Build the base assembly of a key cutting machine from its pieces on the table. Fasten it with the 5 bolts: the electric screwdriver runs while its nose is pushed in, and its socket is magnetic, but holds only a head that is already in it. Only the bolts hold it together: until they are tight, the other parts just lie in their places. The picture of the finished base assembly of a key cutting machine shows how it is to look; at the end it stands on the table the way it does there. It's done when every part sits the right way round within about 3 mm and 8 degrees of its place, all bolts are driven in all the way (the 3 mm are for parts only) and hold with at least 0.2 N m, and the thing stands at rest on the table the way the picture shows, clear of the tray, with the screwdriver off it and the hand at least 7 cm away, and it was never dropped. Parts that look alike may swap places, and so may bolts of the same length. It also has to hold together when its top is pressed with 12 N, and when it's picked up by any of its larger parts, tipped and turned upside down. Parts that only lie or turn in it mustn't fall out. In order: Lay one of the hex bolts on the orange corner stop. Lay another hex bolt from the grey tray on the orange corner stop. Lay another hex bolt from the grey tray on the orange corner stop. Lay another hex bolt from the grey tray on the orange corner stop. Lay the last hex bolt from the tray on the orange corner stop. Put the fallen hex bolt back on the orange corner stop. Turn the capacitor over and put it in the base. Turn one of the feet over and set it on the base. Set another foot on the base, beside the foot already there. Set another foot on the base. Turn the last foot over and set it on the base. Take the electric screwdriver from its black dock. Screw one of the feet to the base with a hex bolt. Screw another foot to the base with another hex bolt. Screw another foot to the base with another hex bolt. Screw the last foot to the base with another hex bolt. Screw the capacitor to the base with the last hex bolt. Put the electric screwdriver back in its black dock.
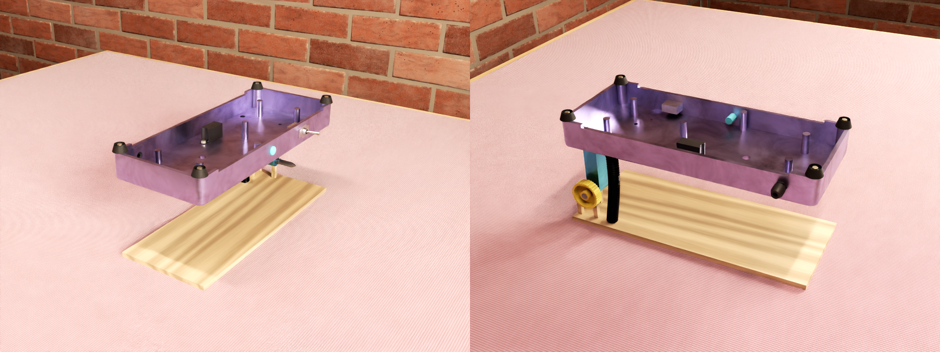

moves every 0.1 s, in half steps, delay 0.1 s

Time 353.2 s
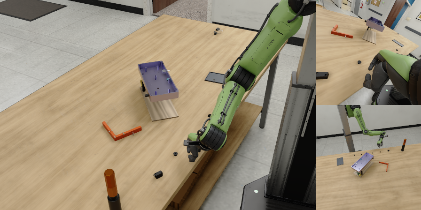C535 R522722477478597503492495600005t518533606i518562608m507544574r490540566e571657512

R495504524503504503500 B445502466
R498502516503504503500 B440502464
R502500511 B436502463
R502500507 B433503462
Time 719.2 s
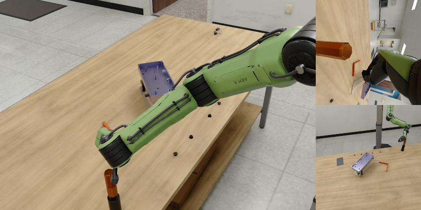C535 R461674444540561569412503548002t515535624i516559625m507545562r489543556e526616432

R425462461488494487500
R425484461483484487500
R428512465481476489500
R434534465481470493500
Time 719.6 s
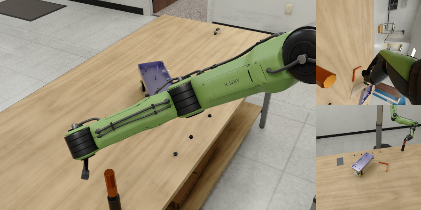C535 R447668437542563565411516543002t515535624i516559625m507545562r489543556e515616420

R441544463482468497500
R445548458483468500500
R448548455484466503500
R454550451485466505500
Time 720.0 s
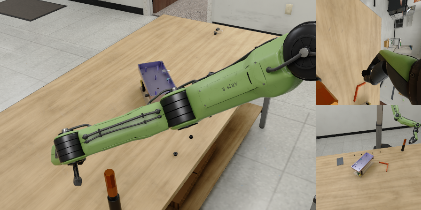C535 R432678428529571564404525516002t515535624i516559625m507545562r489543556e510618410

R458550448487466506500t500506498
R461548445486466508500
R463546444488468508500
R469540446490470509500t501507498
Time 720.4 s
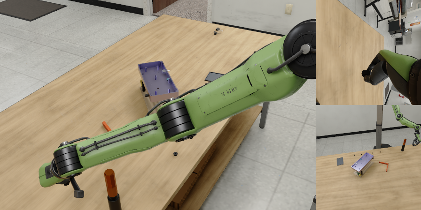C535 R422688417510578561403521489002t515535624i516559625m507545562r489543556e508620402

R476532450493474508500
R481526459493480508500
R485518467495484507500
R489512477496488505500
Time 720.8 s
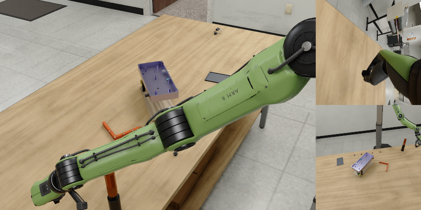C535 R416695407495582557405515471002t515535624i516559625m507545562r489543556e507622396

hold
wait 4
R501500498
hold
B501500498
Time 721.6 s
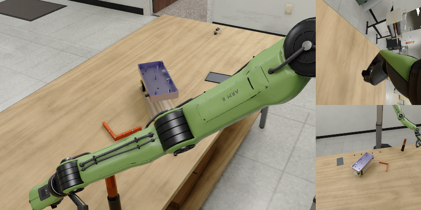C535 R415696405492582556406513467002t515535624i516559625m507545562r489543556e506622394

R503500510500502500500 B507500491
R505502526502506501500 B516500481
R506504541502508501500 B525500473
R508506541502508501500 B534499467
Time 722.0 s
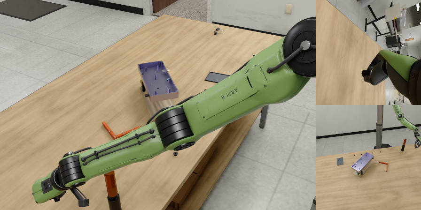C535 R416696413495582557404513473002t515535624i516559625m507545562r489543556e506622397

R511506538504508501500 B542499458
R517504540504508501500 B548499448
R520502544504508501500 B553498440
R524506545502510501500 B558497432
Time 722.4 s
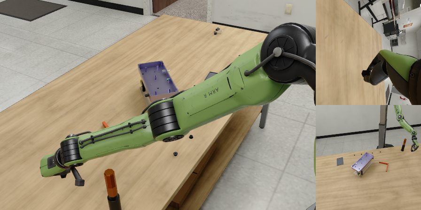C535 R415697438506581558401512493002t515535624i516559625m507545562r489543556e501622405

R524506539502508501500 B561497428
R520504527502506501500 B562497426
R513502516 B562497425
R509500510502502501500 B560497425
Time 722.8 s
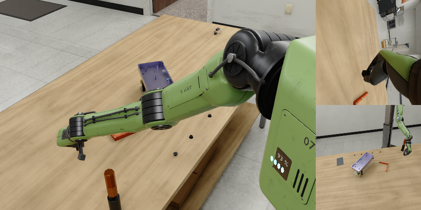C535 R422698471522580556403511521002t515535624i516559625m507545562r489543556e496622416

B558497428
R498500499500500500500 B554497432
R486498493498498499500 B549497439
R476496485498494499500 B542498447
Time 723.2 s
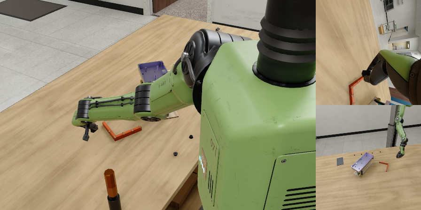C535 R432698495534580550410511543002t515535624i516559625m507545562r489543556e491622425

R467494479498492499500 B535498457
R459494474497492501500 B526499468
R455494472497490501500 B517499479
R449494466497488501500 B508499489
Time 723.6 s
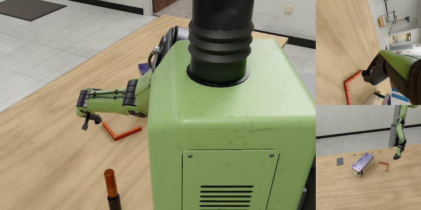C535 R432697505538581545414512550002t515535624i516559625m507545562r489543556e484621429

R455492471497490501500i501492497 B498500490
R480494486 B486500480
R522500510500504500500 B475500462
R562504534502512501500t502507499i501493498 B465502445
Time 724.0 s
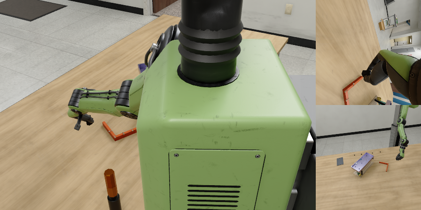C535 R428696502536581545413513547002t515535624i516558625m507545562r489543556e483622428

R585506547504514500500 B457503431
R580504538504512500500t501507498 B452503429
R548502516504508501500 B451503429
R516498502502504501500 B453503431
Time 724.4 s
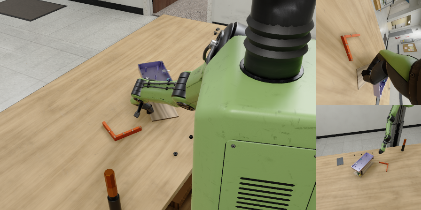C535 R494698520548580535428513569002t516535624i516559625m507545562r489543556e524621434

R495496496 B459503439
R471496491500496500500 B466502450
R447496489498490499500 B476502466
R420494485496486500500 B488501483
